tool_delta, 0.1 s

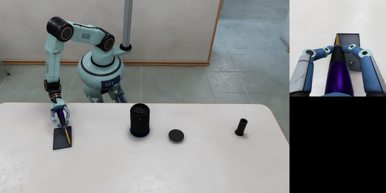R -433 1054 950, 38 44 -81, -82 56 -9, 22, tips 0 -19 146, 17 10 146, -15 10 146. Base. Camera 1109, 1 66 75, 100 -1 0

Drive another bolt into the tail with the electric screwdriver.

R499498500500498516503t501531480i462476465m534477468 B500500500
